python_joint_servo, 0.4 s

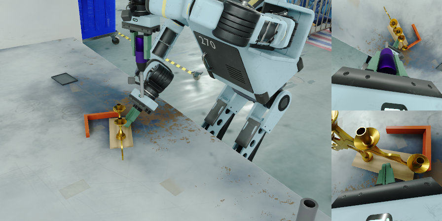R joints 61 8 -63 107 -8 -92 61, 514 8 781, 72 2 -69, 2 -100 -1, 0. L joints 136 25 -84 95 105 -102 -86, 488 87 1063, 2 1 -100, 35 -94 0, 36. Torso joints 377. Base. Camera 1000 1012 1442, -48 -73 -48, -84 54 1
right.servo_j([1.068, 0.134, -1.092, 1.861, -0.144, -1.609, 1.068])
right.gripper.move(0.000)
left.servo_j([2.369, 0.428, -1.458, 1.664, 1.831, -1.779, -1.506])
left.gripper.move(0.036)
torso.move(0.377)
base.move(0.000, 0.000, 0.000)

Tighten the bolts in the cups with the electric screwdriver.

right.servo_j([1.064, 0.136, -1.092, 1.846, -0.134, -1.601, 1.066])
right.gripper.move(0.005)
left.servo_j([2.370, 0.427, -1.458, 1.660, 1.831, -1.780, -1.509])
left.gripper.move(0.000)
